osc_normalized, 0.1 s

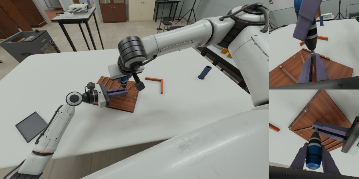R 494 -87 159, 55 3 -84, -5 100 0, 37. L 483 -89 65, 15 -93 -35, -99 -15 -1, 10. Base. Head -20 50. Camera 142 -26 491, 60 -22 -77, -34 -94 0

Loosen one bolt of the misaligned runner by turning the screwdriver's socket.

[0.000, 0.000, 0.000, 0.000, 0.000, 0.000, 0.57, 0.000, 0.000, 0.000, 0.000, 0.000, 0.000, 0.99, 0.000, 0.000, 0.000, 0.000, 0.000]
